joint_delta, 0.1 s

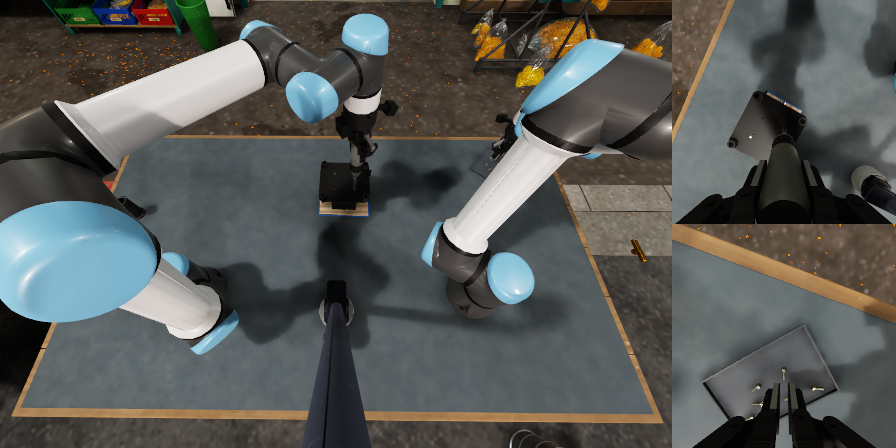R joints -35 21 112 133 90 126, 577 -614 50, 0 0 -100, 34 -94 -1, 8. L joints 43 7 89 97 90 -19, 368 -51 305, 1 -2 -100, -88 -47 0, 36. Camera -99 1 842, 43 0 -90, 1 -100 0

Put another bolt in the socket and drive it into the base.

R500500500500500500501 L500501504505500500491
